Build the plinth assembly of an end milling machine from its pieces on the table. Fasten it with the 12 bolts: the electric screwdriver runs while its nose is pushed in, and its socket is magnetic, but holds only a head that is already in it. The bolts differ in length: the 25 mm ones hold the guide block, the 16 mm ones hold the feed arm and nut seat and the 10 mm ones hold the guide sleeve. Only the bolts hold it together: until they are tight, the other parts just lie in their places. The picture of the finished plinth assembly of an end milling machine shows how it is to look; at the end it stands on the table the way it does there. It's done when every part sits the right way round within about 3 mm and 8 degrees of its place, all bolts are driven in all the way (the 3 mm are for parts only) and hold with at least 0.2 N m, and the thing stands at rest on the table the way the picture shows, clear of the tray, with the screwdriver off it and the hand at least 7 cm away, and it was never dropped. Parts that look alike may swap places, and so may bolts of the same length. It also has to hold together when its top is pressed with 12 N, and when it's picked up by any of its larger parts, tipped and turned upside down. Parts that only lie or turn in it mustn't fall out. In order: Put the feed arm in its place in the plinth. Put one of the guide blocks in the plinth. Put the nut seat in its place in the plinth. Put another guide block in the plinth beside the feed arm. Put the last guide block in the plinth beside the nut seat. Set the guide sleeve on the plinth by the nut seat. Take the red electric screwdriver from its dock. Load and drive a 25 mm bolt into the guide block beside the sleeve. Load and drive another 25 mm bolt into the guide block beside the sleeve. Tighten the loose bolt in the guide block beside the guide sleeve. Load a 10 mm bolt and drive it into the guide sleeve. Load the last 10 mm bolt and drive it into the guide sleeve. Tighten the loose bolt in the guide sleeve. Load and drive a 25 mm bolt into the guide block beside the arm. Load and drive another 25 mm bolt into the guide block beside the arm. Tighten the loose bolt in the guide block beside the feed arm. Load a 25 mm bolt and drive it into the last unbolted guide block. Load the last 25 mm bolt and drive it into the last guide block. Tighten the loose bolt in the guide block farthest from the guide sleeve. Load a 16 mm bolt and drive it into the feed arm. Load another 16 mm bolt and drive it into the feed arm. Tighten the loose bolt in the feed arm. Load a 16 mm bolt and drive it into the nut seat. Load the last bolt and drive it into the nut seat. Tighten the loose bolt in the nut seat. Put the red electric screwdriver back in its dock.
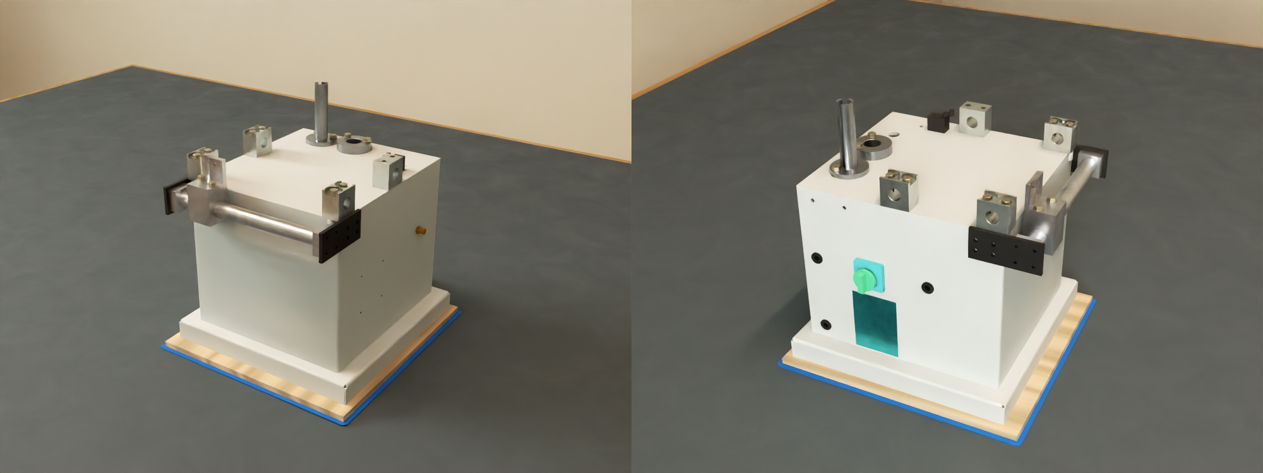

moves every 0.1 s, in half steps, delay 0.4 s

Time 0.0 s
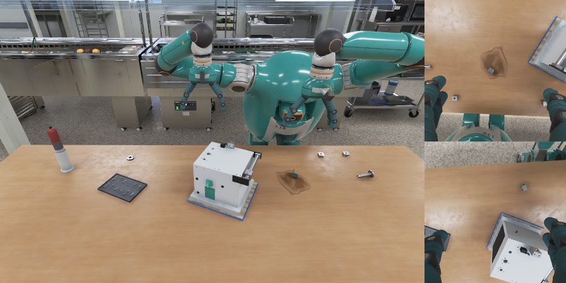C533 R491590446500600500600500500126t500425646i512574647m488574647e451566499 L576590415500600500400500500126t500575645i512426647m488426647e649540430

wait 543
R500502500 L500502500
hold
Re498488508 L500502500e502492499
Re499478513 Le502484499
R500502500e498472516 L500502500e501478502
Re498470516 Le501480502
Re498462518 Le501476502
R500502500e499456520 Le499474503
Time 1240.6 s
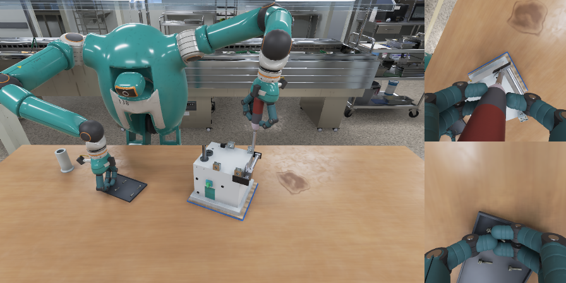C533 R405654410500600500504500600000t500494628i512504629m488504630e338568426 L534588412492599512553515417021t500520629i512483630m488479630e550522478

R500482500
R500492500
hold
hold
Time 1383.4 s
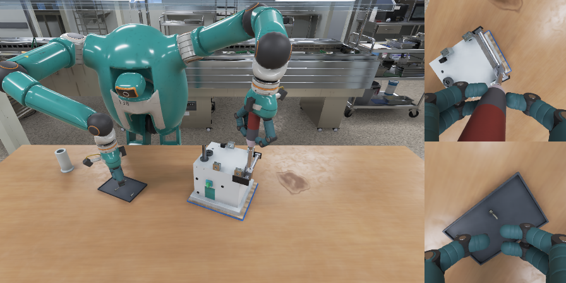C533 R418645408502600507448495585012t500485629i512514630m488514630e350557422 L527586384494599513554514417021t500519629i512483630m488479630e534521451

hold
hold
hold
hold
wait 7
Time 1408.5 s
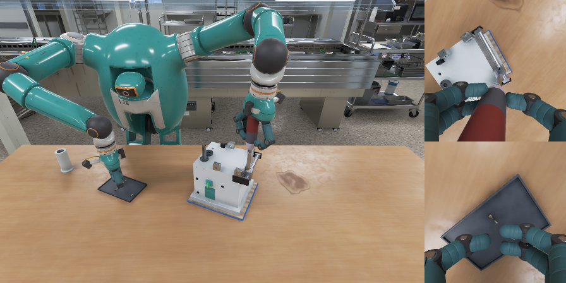C533 R416649408502600507451495587009t500487629i512513630m488512630e349560423 L527590385494599512554513417021t500519629i512483630m488479629e535522452

L500512500
hold
hold
hold
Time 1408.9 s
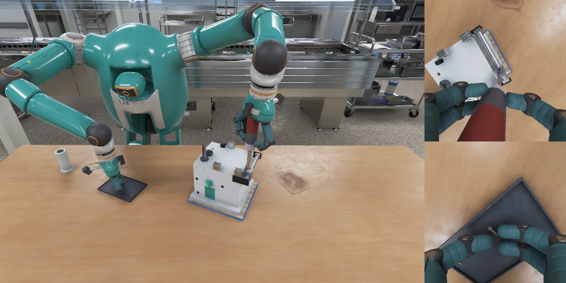C533 R415654407502600507453495588007t500487629i512512631m488512631e350562423 L527590385494599512554513417021t500519628i512483630m488479629e535522452

hold
L503510501
hold
hold
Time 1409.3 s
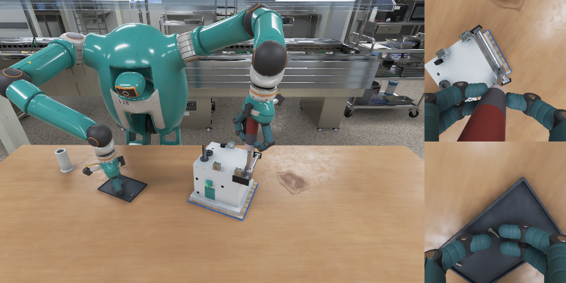C533 R415654407502600507453495588008t500487629i512512631m488512631e350563423 L526591385495599512554513417021t500519628i512483630m488479629e535522452

hold
hold
hold
R500502500
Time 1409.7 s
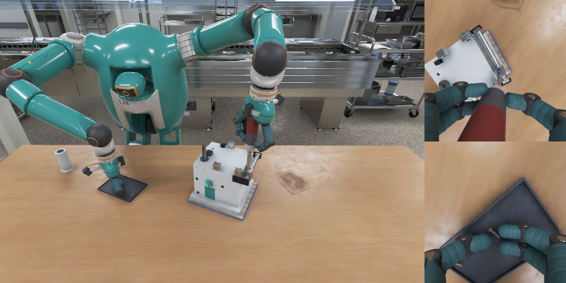C533 R415654407502600507453495588008t500487629i512512631m488512631e350563423 L527591385494599512554513417021t500519628i512483630m488479629e535522452

hold
hold
Rt500503500i500497500m500497500
Rt500505500i500495500m500495500
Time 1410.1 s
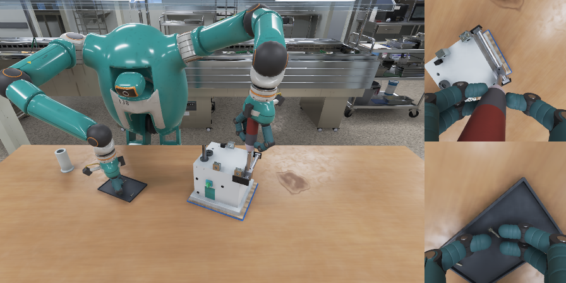C533 R415654407502600507453495588008t500487629i512512631m488512631e350563423 L527591385494599512554513417021t500519628i512483630m488479629e535522452

R502502499m500495500
Rt500504500i500495500m500495500
Rt500503500i500496500m500495499
R500502500t500501500i500499500m500499499
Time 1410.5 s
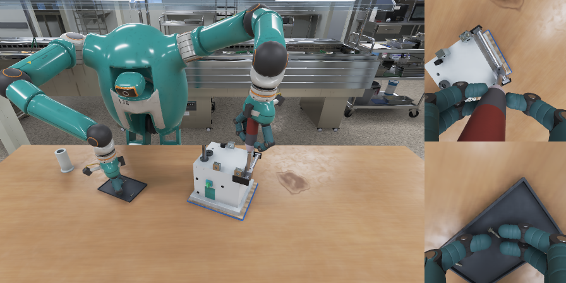C533 R415654407503600506453495588006t500488629i512511631m488511631e350563423 L527591385494599512554513417021t500519628i512483630m488479629e535522452

Rt500501499i500499499m500498499
Rt500501499i500499499m500498499
hold
R502502499i500499500
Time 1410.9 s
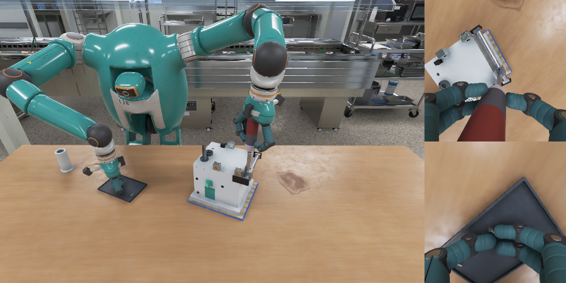C533 R415654407502600506453495588000t500493629i512505630m488505631e350563423 L527591385494599512554513417021t500519628i512483630m488479629e535522452

hold
R500502500
hold
hold
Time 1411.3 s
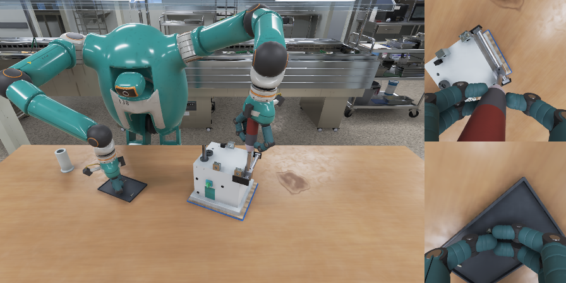C533 R415654407502600507453495588000t500493628i512505629m488504630e350563423 L527591385494599512554513417021t500519628i512483630m488479629e535522452

hold
hold
hold
hold
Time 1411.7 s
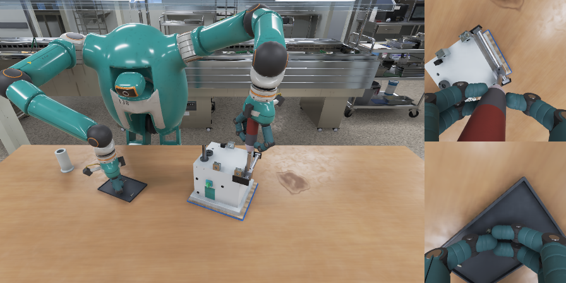C533 R415654407503600506453495588000t500493628i512504629m488504630e350563423 L527591385494599512554513417021t500519628i512483630m488479629e535522452

R502504499
hold
hold
Re481546508
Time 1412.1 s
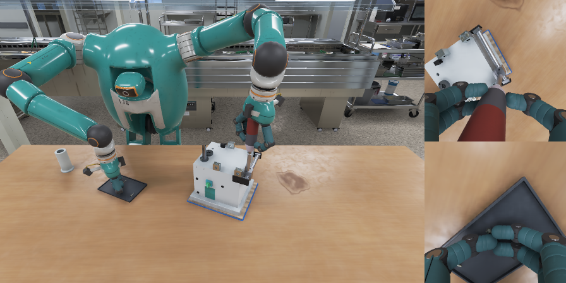C533 R415654407502600506453495588000t500493628i512504629m488504630e350563423 L527591385494599512554513417021t500519628i512483630m488479629e535522452

hold
R497502499 L500506500
R499498498
R500492500
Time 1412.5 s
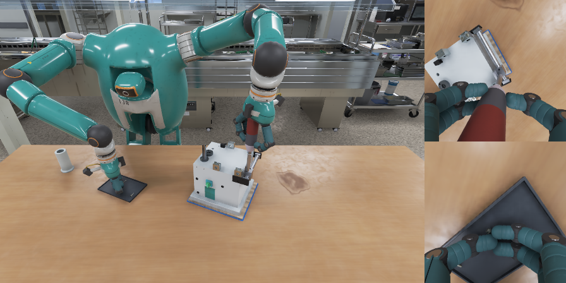C533 R416654407502600506453496588000t500494628i512504629m488504630e349566424 L527591385494599512554513417021t500519628i512483630m488479629e535522452

R500478500
R500468500
R501470502t500501500
R500478500
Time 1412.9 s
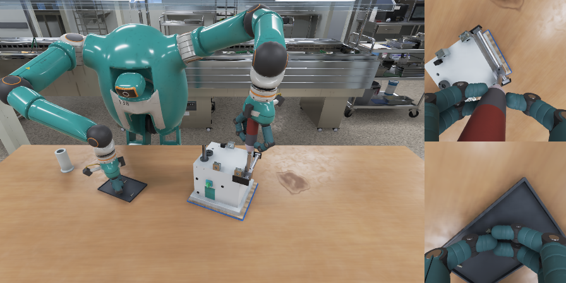C533 R415654407502600506453495588000t500493628i512504629m488504630e347568424 L527591385494599512554513417021t500519628i512483630m488479629e535522452

R500488500
Ri500499500
hold
hold
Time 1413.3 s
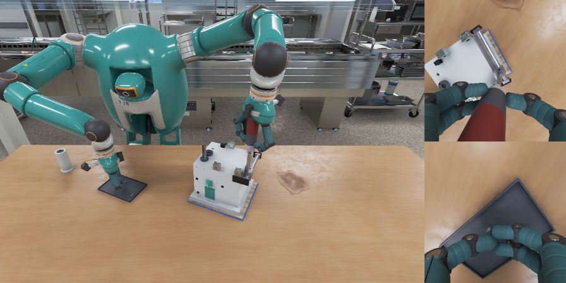C533 R415648408502600506453496588000t500494628i512504630m488504630e346564424 L527591385494599512554513417021t500519628i512483630m488479629e535522452

hold
hold
hold
hold
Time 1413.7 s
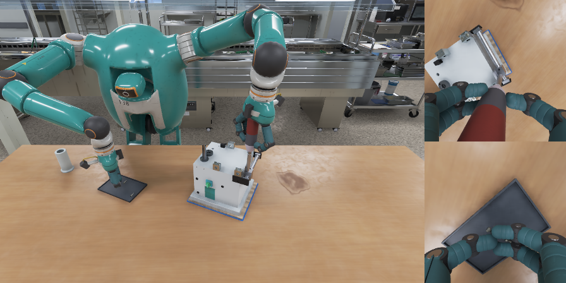C533 R415647407502600506453495588000t500494628i512504630m488504630e346564424 L527591385494599512554513417021t500519628i512483630m488479629e535522452

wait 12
Lm500510495
hold
hold
hold
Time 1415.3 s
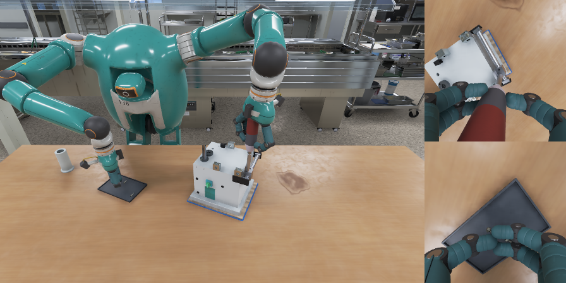C533 R415647407502600506453495588000t500494629i512504630m488504630e346564424 L527591385494599512554513417021t500519628i512483630m488479629e535522452

hold
hold
hold
hold
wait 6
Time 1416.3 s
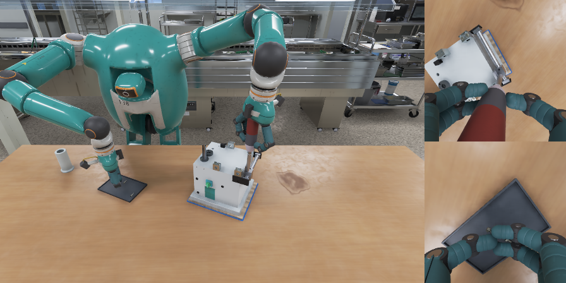C533 R415647407502600506453495588000t500494629i512504630m488504630e346564424 L527591385494599512554513417021t500519628i512483630m488479629e535522452

hold
hold
hold
hold
hold
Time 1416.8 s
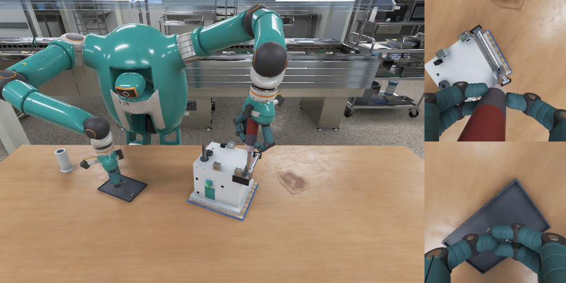C533 R415647407502600506453495588000t500494629i512504630m488504630e346564424 L527591385494599512554513417021t500519628i512483630m488479629e535522452

hold
hold
hold
hold
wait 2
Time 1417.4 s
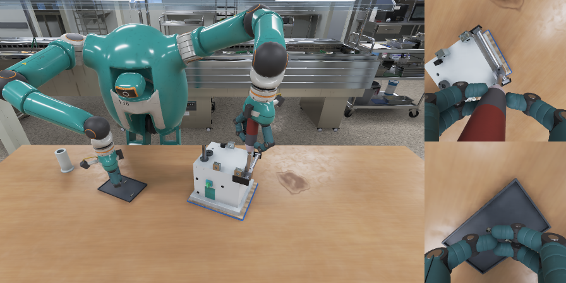C533 R415647407502600506453495588000t500494629i512504630m488504630e346564424 L527591385494599512554513417021t500519628i512483630m488479629e535522452

hold
hold
hold
hold
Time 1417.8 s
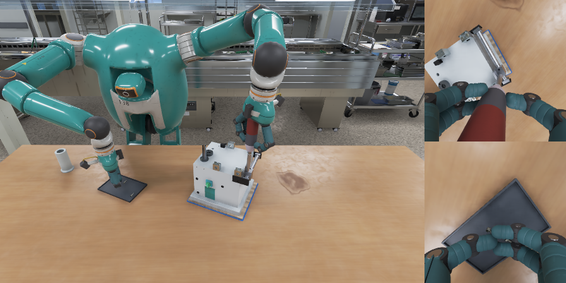C533 R415647407502600506453495588000t500494629i512504630m488504630e346564424 L527591385494599512554513417021t500519628i512483630m488479629e535522452

hold
hold
hold
hold
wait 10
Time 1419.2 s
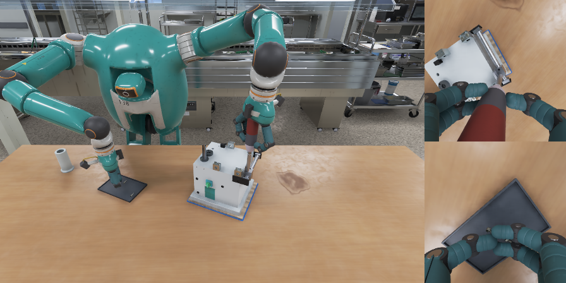C533 R415647407502600506453495588000t500494629i512504630m488504630e346564424 L527591385494599512554513417021t500519628i512483630m488479629e535522452

R502498499
R509494496500492493500 L500500500
R519490492501480483500 L501492502
R529484486500462468500 L499482503
R540476480497450456500 L498468501t500488494
R546468479494444448500 L496458501
R550468481490444446500 L493462500
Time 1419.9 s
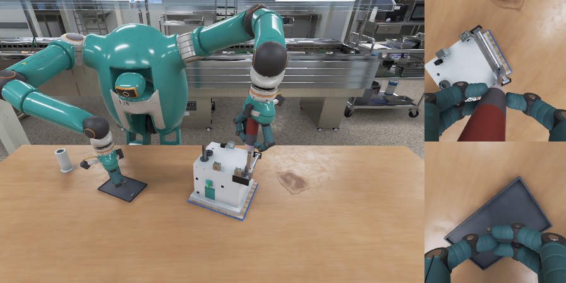C533 R417646407508599507447498585000t500494629i512504630m488504630e345565424 L527591385494599513554514417021t500520629i512483630m488479629e535522452

R550468478485444445500 L478470500e489482498
R553470479479446444500 L457476500
R553470482474450443500 L431484501
R552468480468454442500 L413488503
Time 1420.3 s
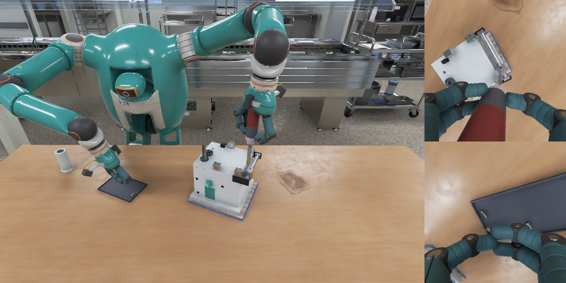C533 R428640403538592513422525558000t500494629i512504630m488504630e339570426 L526583386494599512554513417021t500519629i512483630m488479629e535520453

R552470480465456441500 L404492504
R553472479463460441500 L404494504
R553472479458466441500 L406494503e469482482
R553472479454472439500 L407494502
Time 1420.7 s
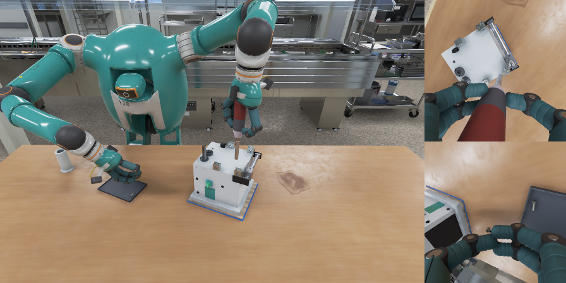C533 R438633399564575517423559524000t500494628i512504630m488504630e338578428 L515580386495599512554513417021t500519629i512483630m488479629e533517452

R554472480452476439500 L407494502
R554474480450482440500 L407492502
R554472480449488442500 L408490504
R550474481452492446500 L415490502e455484480
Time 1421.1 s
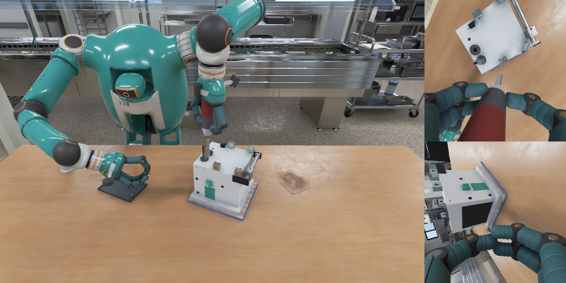C533 R450626394585548521455588485000t500494628i512504630m488504630e345592432 L495579386495599513554513417021t500519629i512483630m488479629e527514449

R539482486462496458500e579498510 L435494503
R527488489474498472500 L458496502
R514492496486500486500 L479496502
L496504501501498502500
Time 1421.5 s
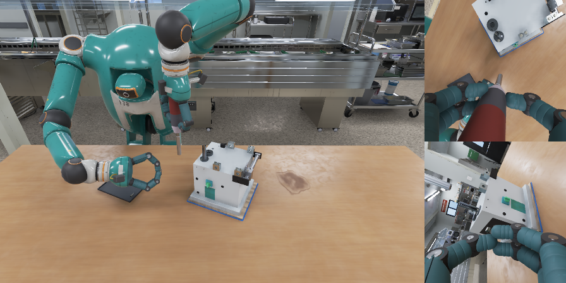C533 R462619390597515521498586449000t500494628i512504630m488504630e360602437 L475577387495599513554513417021t500519629i512483630m488479629e518511443

L500498500
R499498498500500500500
hold
hold
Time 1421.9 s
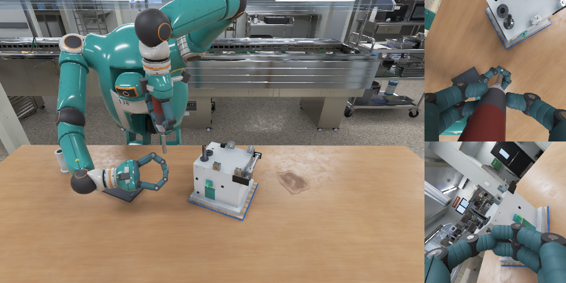C533 R467617388598500522514576436000t500494628i512504630m488504630e372601438 L467577387495599513554514417021t500519629i512483630m488479629e512509441

hold
hold
hold
hold
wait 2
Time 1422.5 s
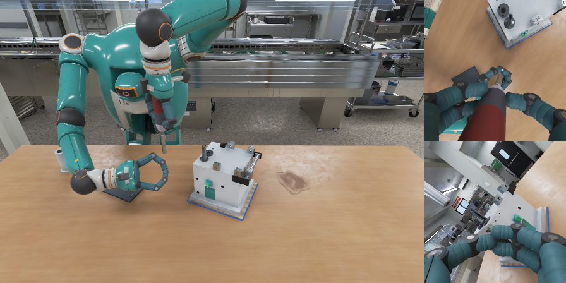C533 R467617388598500522514576436000t500494628i512504630m488504630e372601438 L467576387494599513554514417021t500519629i512483630m488479629e512509441

hold
hold
hold
hold
hold
hold
hold
hold
hold
hold
hold
Lt500488493
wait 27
L500500500500498500500
R500500500501500502500 L500506500500492500500
R500500500502500503500 L499512498500482500500
R500500500505500504500 L500520500502470499500
R498500501506500506500 L500526500502460499500
R498500501504500507500 L501530502502456499500
L501526502500460500500
R499500498501500502500 L500518500500470500500
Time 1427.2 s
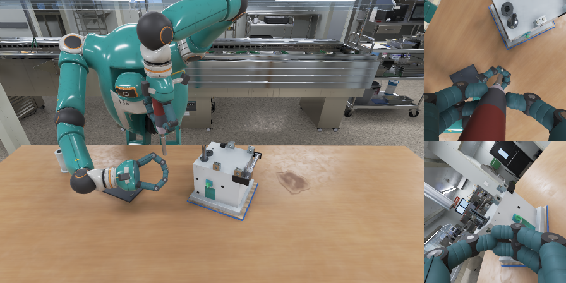C533 R467617388598502522512577438000t500494628i512504630m488504630e372601438 L467579387493599512565514425021t500519629i512483630m488479629e513509441

L500510500500480500500
R500498500 L500504500
L500500500
hold
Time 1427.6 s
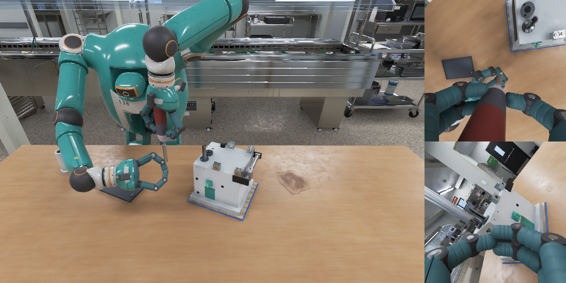C533 R467617388598504522510579439000t500494628i512504630m488504630e371601438 L467585387490599511583514446021t500519629i512483630m488479629e514510441

hold
hold
hold
hold
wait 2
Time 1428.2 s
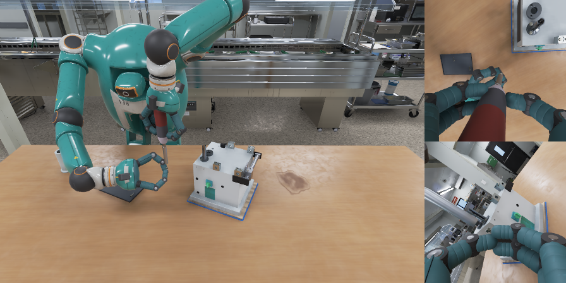C533 R467617388598504522510579439000t500494628i512504630m488504630e371600438 L467586387490599510585514450021t500519629i512483630m488479629e514510441

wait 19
Li500510495
hold
hold
hold
hold
hold
hold
hold
hold
hold
hold
hold
hold
L500504500500498500500
L502510499500494500500
L502512499
L500510500
L498508501
L500506500
L500504500
L500502500
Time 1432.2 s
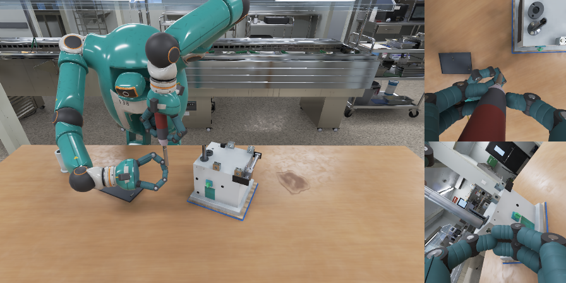C533 R467617388598504522510579439000t500494628i512504630m488504630e371601438 L467588387489599510587514452021t500519629i512483630m488479629e514511441

L500500500500494500500
L500500500500490500500
L500500500500502500500
L501500497500518500500
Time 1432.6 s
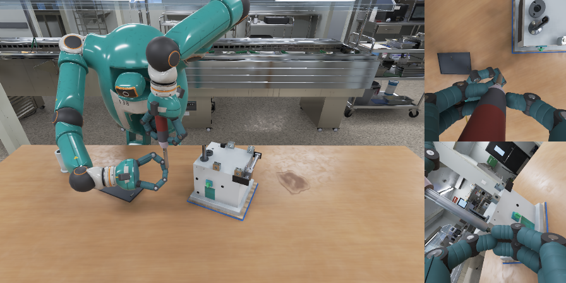C533 R467617388598504522510579439000t500494628i512504630m488504630e371601438 L467589387489599510587514452021t500519629i512483630m488479629e514512441

L499500498500508500500
L497500502500484500500
L499498503500492500500
L504498502500516500500
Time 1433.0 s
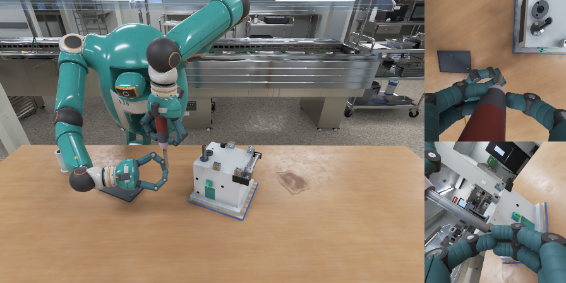C533 R467617388598504522510579439000t500494629i512504630m488504630e371600438 L467590387489599510587514452021t500519629i512483630m488479629e514512440

L504502499500512500500
L503504498500490500500
L501502497500490500500
L500500500500504500500
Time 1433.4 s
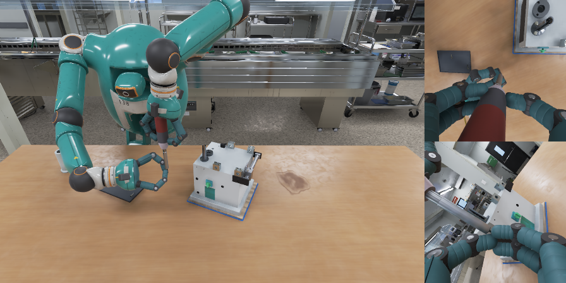C533 R467616388598504522510579439000t500494629i512504630m488504630e371600438 L467590387489599510588514454021t500519629i512483630m488479629e514512440

Rt500501499 L498500501
L498500501499496498500
hold
hold
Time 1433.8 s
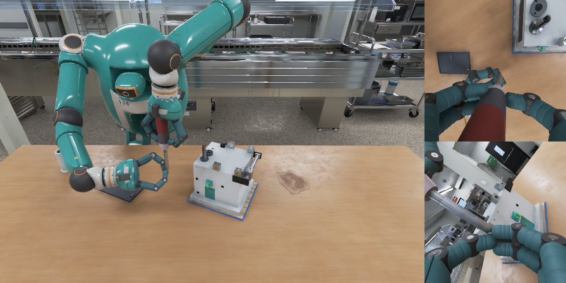C533 R467617388598504522510579439000t500494629i512504630m488504630e371600438 L467590387489599510587515452021t500519629i512483630m488479629e515513440

L500498500500502500500
L500496500
L500492500
L500490500
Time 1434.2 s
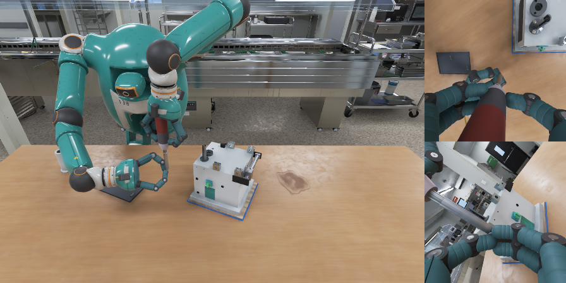C533 R467617388598504522510579439000t500494628i512504630m488504630e371601438 L467591387489599510587514453021t500519629i512483630m488479629e514512440

L500488500
L500488500
L500490500
hold
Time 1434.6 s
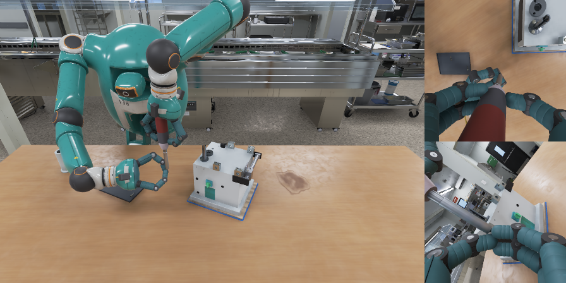C533 R467616388598504522510579439000t500494628i512504630m488504630e371600438 L467590387489599510587514452021t500519629i512483630m488479629e514512440

hold
hold
hold
hold
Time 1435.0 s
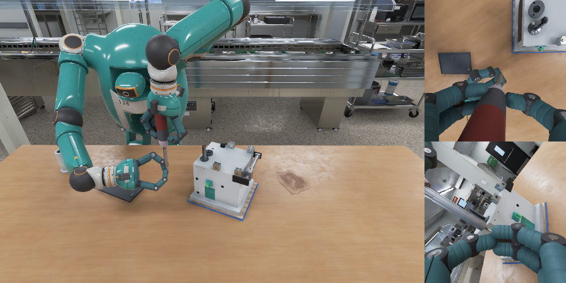C533 R467616388598504522510579439000t500494628i512504630m488504630e371600438 L467588387489599510587514452021t500519629i512483630m488479629e514512441

hold
hold
hold
hold
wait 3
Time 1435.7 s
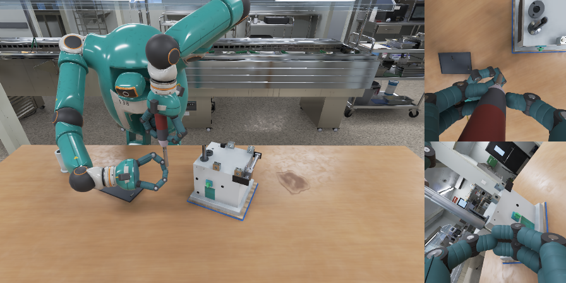C533 R467617388598504522510579439000t500494628i512504630m488504630e371600438 L467588387489599510587514452021t500519629i512483630m488479629e514512441

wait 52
R500500500t500501500
Rt500499500i500502500m500501500 L500494500
Rt500496501i500505501m500504501 L500490500
R500500500t500486502i500511500m500511500 L500482500
Rt500495501i500506501m500506501 L504478499
Rt500490500i500511500m500512500 L522472500500504500500
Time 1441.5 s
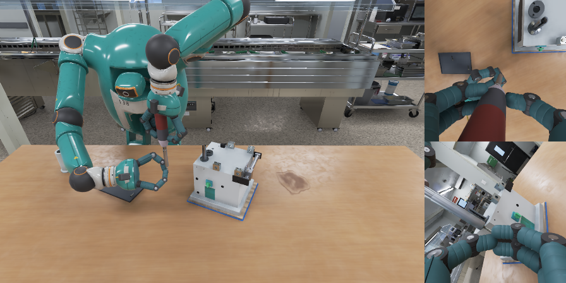C533 R467617388598504522510579439000t500494628i512504630m488504630e371600438 L467588387489599510587514452021t500519629i512483630m488479629e514512441

R498502501t500498499i500504500m500505500 L542472501500508500500
R493504500t500490501i500511500m500512500 L569472499500514500500
R484506498501500502500t500498500i500503500m500503500 L591474499500520500500e537500526
R476508497506500506500t500495500i500506500m500505500e477506498 L602476501500522500500
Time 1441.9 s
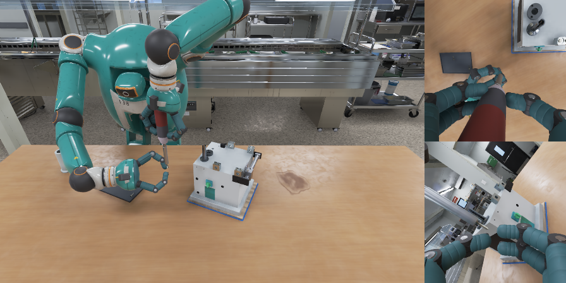C533 R467617388598504522510579439009t500485630i512512630m488512630e371600438 L468584387489599510586514452021t500519629i512483630m488479629e515510442

R468512502513500513500t500505499i500496500m500495500 L605478502500522500500
R460520515527502530500t500506498i500498499m500498499 L605488502502524499500
R456514525540504545500t500510497i500494498m500495498 L603486499499524498500
R454522536549506556500t500511495i500493496m500494496 L603500499501522497500e522510514
